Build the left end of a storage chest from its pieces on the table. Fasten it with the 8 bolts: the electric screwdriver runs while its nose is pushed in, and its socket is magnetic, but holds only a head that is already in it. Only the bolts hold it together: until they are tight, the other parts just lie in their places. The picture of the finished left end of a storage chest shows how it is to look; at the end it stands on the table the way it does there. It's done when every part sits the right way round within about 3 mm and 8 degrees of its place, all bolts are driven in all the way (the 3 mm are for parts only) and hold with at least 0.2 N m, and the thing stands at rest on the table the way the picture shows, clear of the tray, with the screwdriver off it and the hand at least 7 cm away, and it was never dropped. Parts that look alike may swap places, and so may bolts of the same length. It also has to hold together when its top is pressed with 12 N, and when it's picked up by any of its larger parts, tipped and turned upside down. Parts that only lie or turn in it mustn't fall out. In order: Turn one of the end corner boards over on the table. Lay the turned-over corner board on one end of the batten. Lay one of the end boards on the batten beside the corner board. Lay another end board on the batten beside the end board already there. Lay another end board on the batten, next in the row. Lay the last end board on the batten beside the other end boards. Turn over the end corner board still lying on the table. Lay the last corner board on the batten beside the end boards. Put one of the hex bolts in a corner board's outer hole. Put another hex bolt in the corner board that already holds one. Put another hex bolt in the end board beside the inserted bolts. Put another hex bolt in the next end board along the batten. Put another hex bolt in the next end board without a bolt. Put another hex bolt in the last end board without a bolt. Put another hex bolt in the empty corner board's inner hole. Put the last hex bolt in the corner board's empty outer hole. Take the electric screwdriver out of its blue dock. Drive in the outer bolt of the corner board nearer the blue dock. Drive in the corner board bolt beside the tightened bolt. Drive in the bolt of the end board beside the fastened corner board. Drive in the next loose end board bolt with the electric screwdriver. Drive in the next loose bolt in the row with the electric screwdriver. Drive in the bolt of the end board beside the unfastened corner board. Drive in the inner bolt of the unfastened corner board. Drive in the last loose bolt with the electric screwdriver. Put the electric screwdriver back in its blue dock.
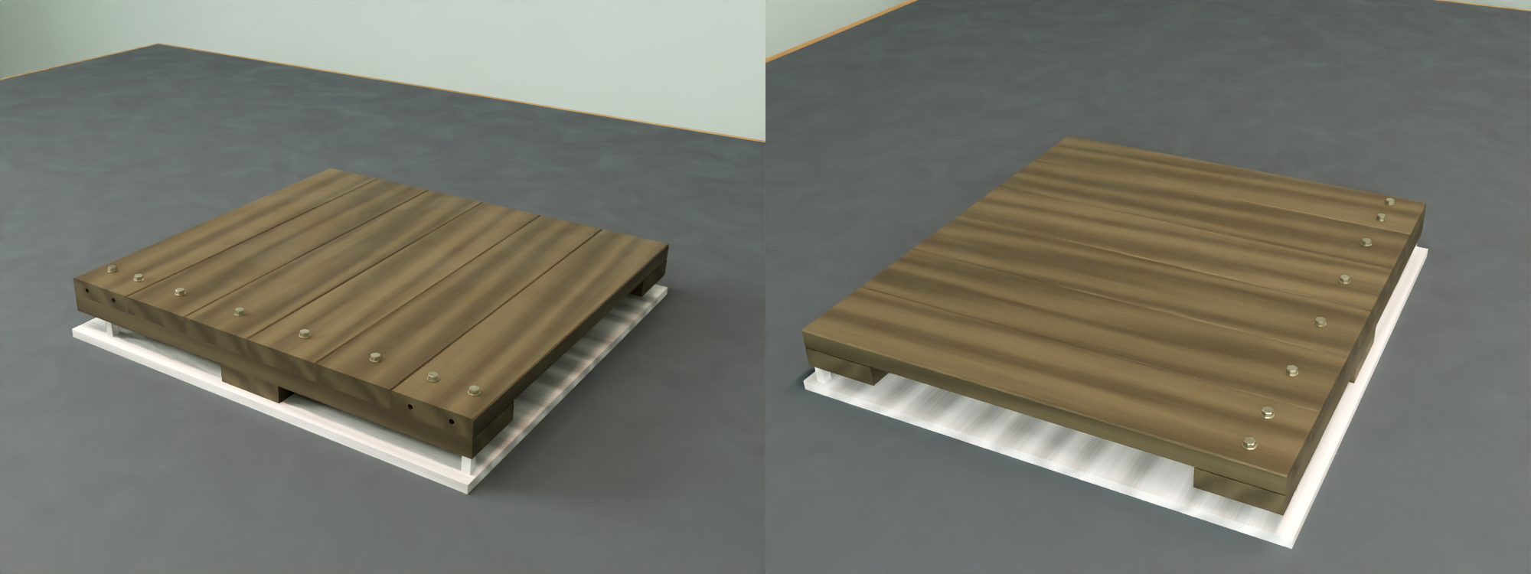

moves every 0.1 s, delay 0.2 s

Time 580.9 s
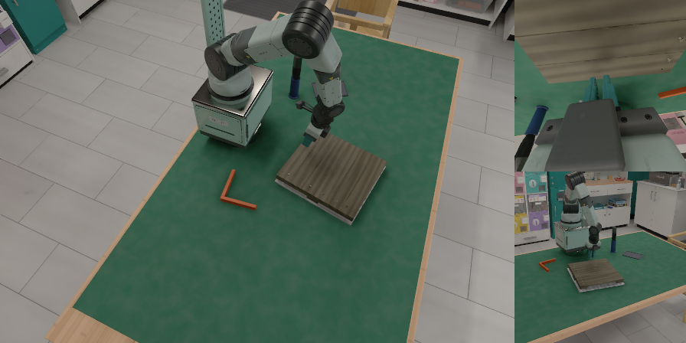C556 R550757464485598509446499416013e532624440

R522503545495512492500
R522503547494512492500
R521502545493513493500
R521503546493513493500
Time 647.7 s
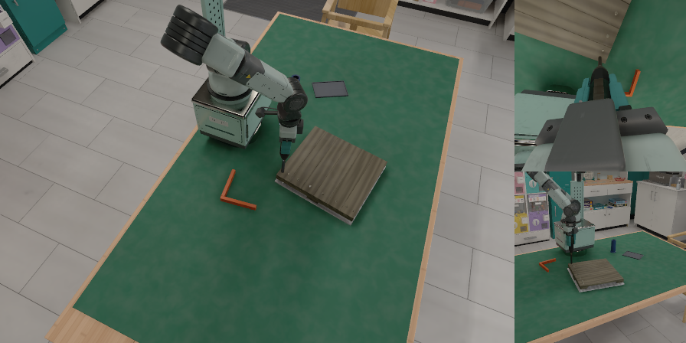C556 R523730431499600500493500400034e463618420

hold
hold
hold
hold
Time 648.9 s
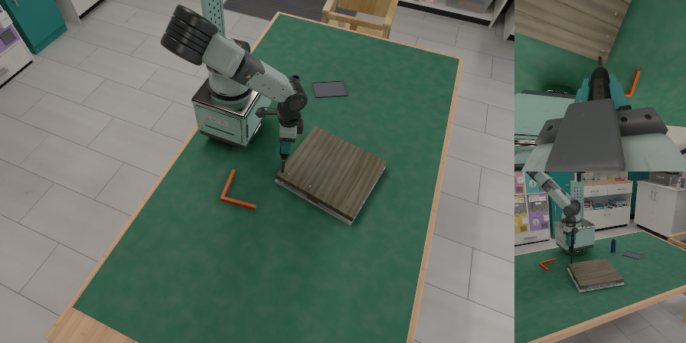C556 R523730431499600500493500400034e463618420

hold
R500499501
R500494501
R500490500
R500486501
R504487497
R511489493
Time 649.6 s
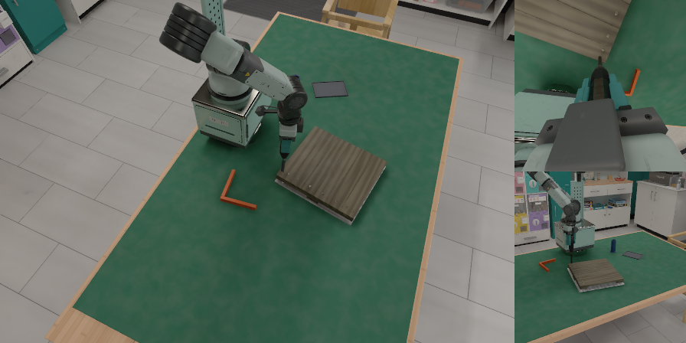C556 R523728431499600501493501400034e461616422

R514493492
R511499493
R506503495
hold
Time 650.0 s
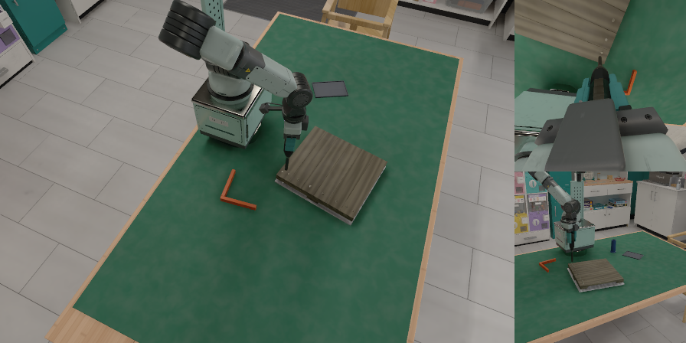C556 R527724428499600501493501400034e463617421

R500501500
R500501500
R500502500
R500502500
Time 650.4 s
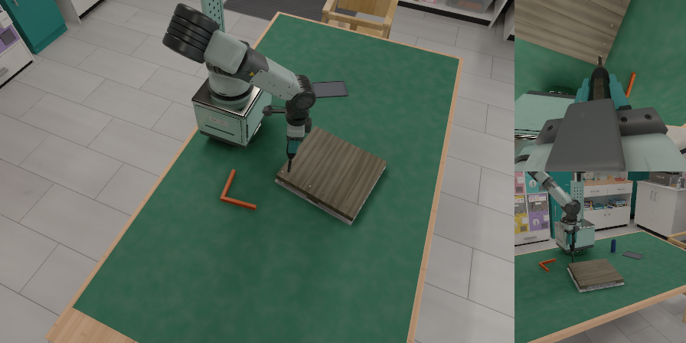C556 R528726427499600501493501400034e464618420

hold
R501501500
hold
hold
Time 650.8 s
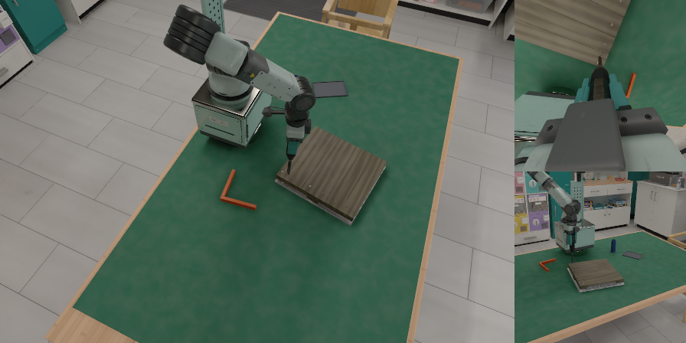C556 R528726427499600501493501400034e465618420

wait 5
R500500501
R500502501
R500504500
R499504500
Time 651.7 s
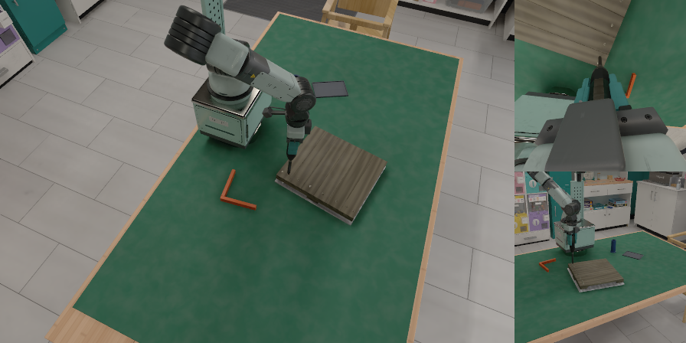C556 R528727428499600501493501400034e465618419

R499504500
R499504500
hold
R499503500
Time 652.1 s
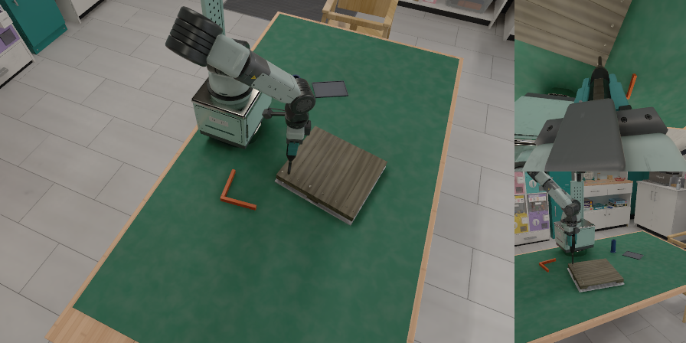C556 R528729428500600501493501400034e466619419

hold
hold
R498504502501500501500
hold
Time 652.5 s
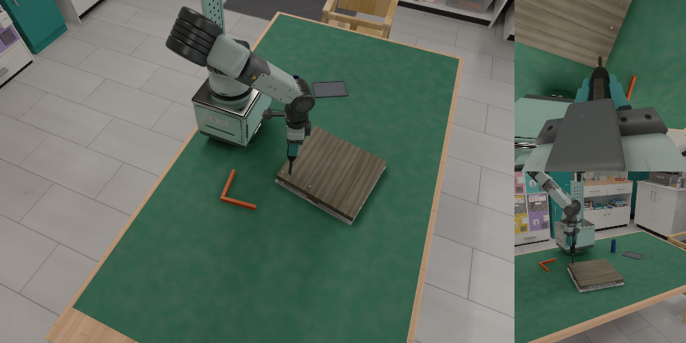C556 R529729427501600499493499400034e466618419

hold
R500503501
hold
R500503501
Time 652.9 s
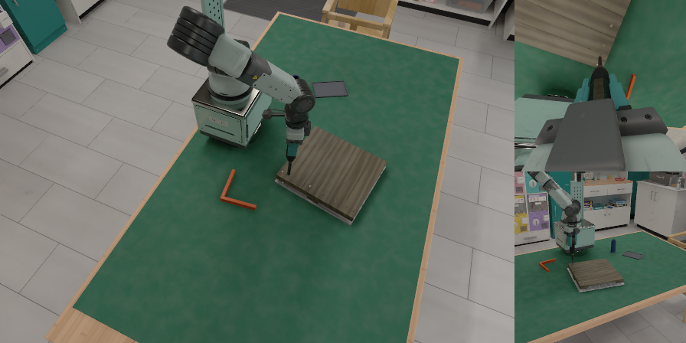C556 R528729427500600499493499400034e466618419

R500503501
hold
R500504501
hold
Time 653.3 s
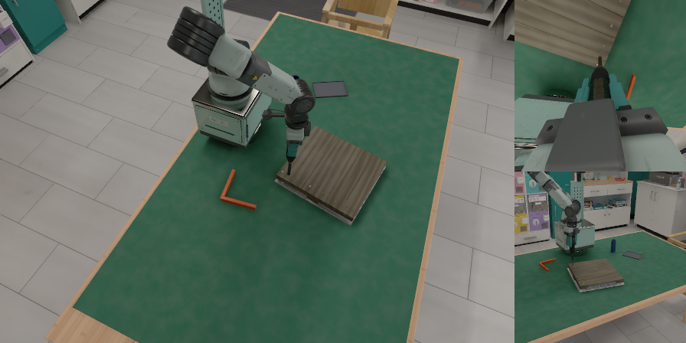C556 R528730427500600499493499400034e467618419

hold
hold
hold
hold
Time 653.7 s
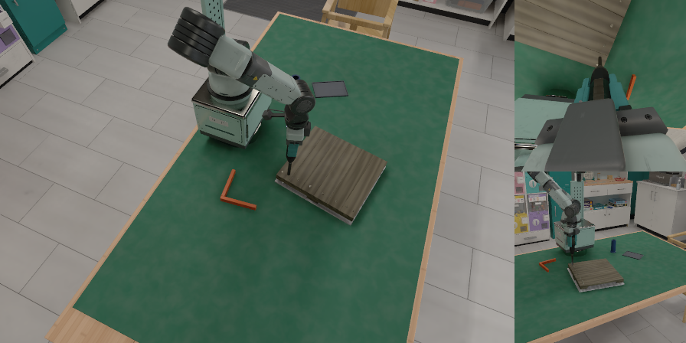C556 R528730427500600499493499400034e467619419

R500504501
hold
hold
hold
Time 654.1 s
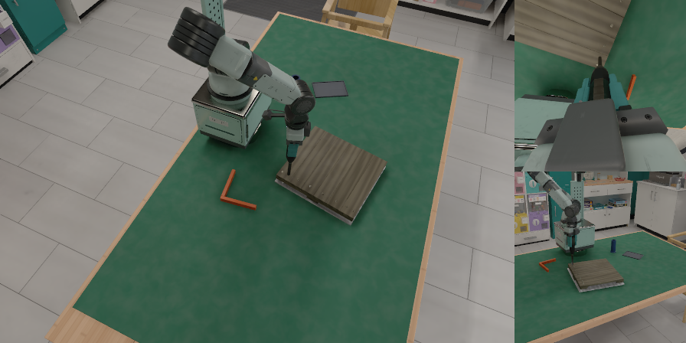C556 R528730427499600499493499400034e467619419

hold
hold
hold
hold
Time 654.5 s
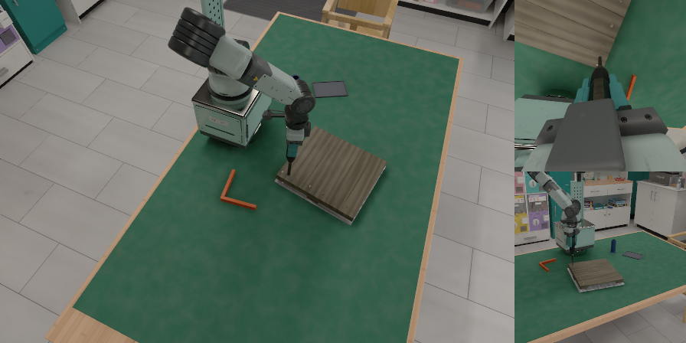C556 R528730427499600499493499400034e467619419

R500504501
hold
hold
hold
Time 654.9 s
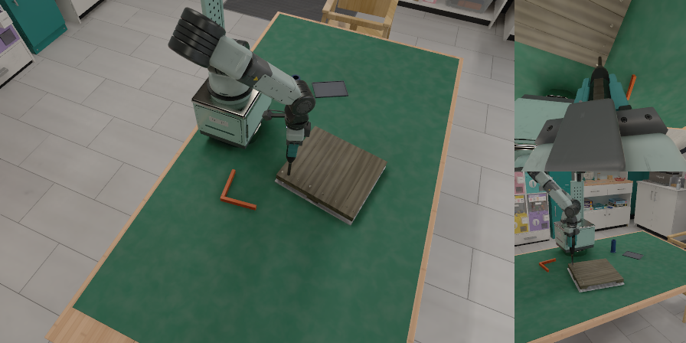C556 R528730427499600499493499400034e467619419

hold
hold
R499504501
hold
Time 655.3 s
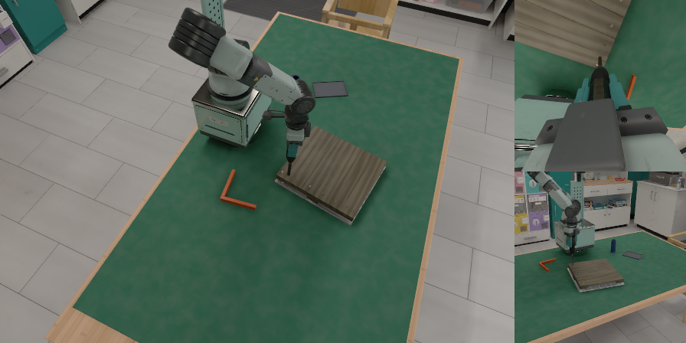C556 R528730427499600499493499400034e467619418

hold
R500504501
hold
hold
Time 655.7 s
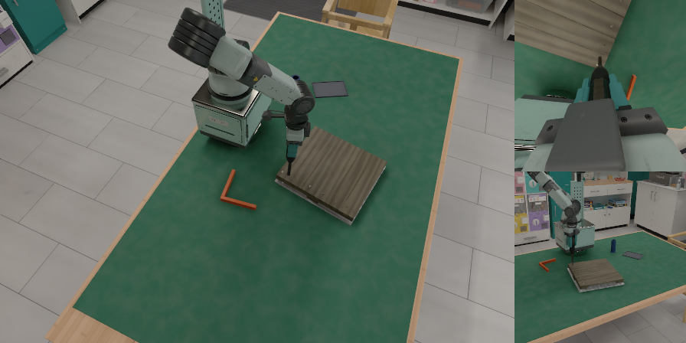C556 R528730427500600499493499400034e467619418

hold
hold
hold
hold
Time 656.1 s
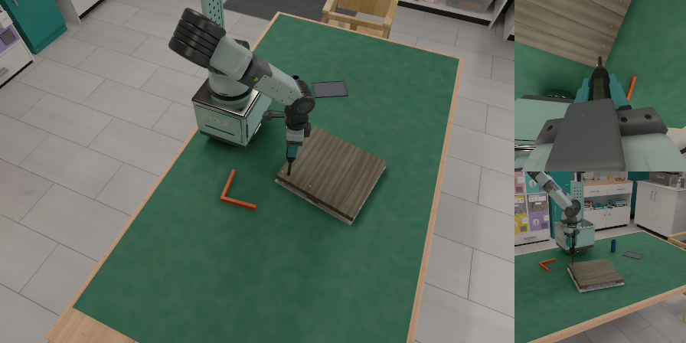C556 R528731427499600499493499400034e467619418

R500504501
hold
hold
hold
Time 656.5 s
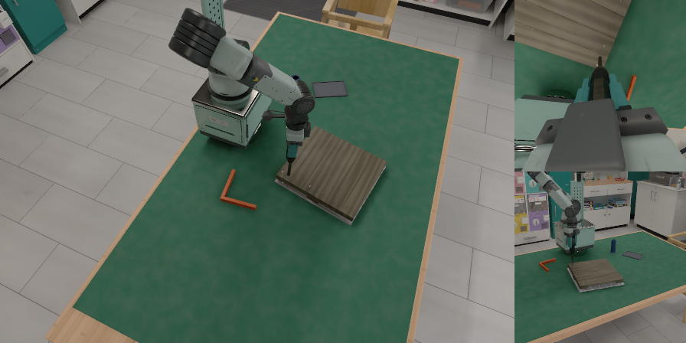C556 R528731427499600499493499400034e467619418

hold
hold
hold
R499504501
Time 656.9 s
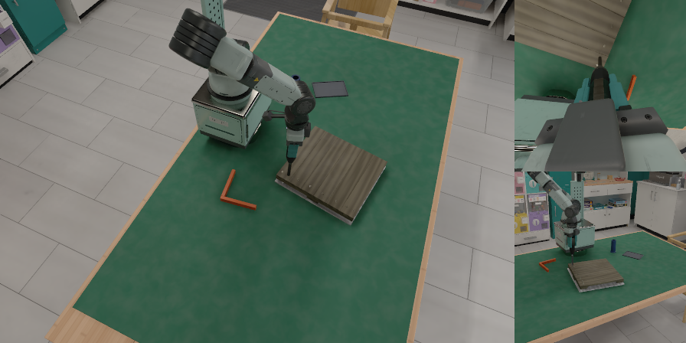C556 R528731427499600499493499400034e467619418

hold
hold
hold
hold
